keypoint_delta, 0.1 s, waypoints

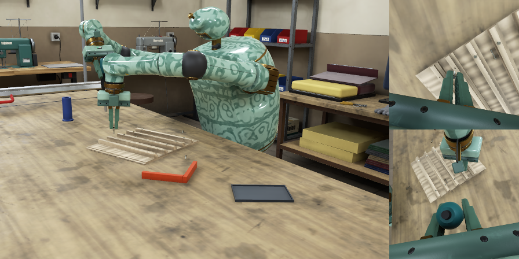R -342 213 1558, 35 80 -49, -82 0 -58, 29. L -281 369 1387, -4 100 -2, 99 5 16, 6. Base. Camera 439, 0 26 96, 100 -2 0

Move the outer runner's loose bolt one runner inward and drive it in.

R500499499477500485524500517 L500506499497500499505501504 B500501500
